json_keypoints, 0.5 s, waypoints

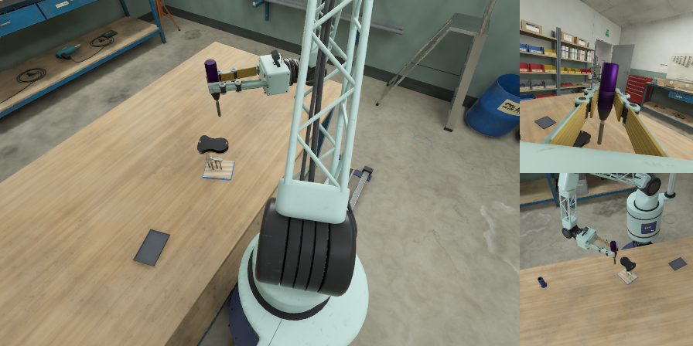R 517 -358 360, 70 72 -1, 72 -70 0, 35. Base. Camera 19 149 825, 31 -49 -81, -84 -54 0
{"arm": {"points": [433.4, -444.4, 361.9, 497.2, -339.1, 360.5, 536.9, -377.7, 360.5]}, "base": [0.0, 0.0, 0.000]}

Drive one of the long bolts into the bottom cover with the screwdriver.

{"arm": {"points": [470.8, -365.0, 342.6, 514.2, -251.0, 341.1, 551.7, -273.7, 341.2]}}
